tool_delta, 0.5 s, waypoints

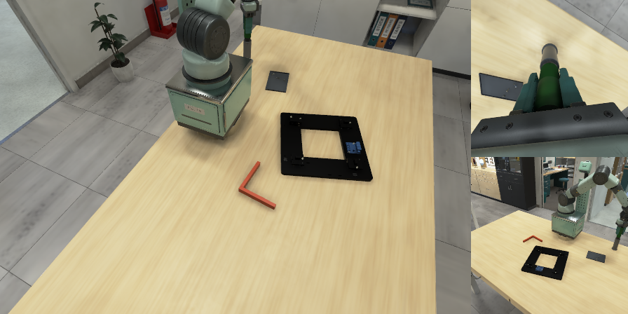R 50 572 1201, 0 100 0, -21 0 98, 33. Camera 743, -1 79 61, 100 1 0

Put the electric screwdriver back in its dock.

R501500501500500500529
